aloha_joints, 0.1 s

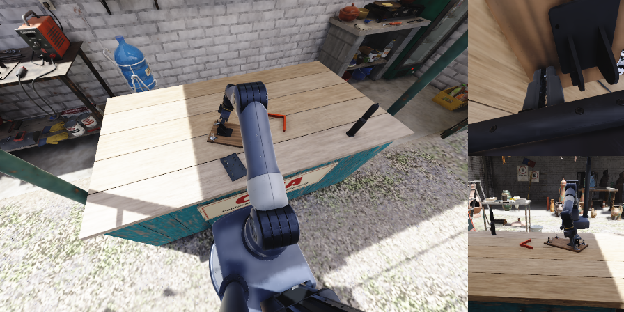R joints 7 68 46 18 60 -76, 709 -24 796, 14 25 -96, -87 49 0, 5. Torso joints 455. Base. Camera 10 131 1469, 54 -18 -82, -31 -95 0
[0.129, 1.185, 0.803, 0.309, 1.056, -1.327, 0.05, 0.455, 0.000, 0.000, 0.000]

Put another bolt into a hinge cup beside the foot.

[0.130, 1.185, 0.807, 0.309, 1.053, -1.328, 0.00, 0.455, 0.000, 0.000, 0.000]
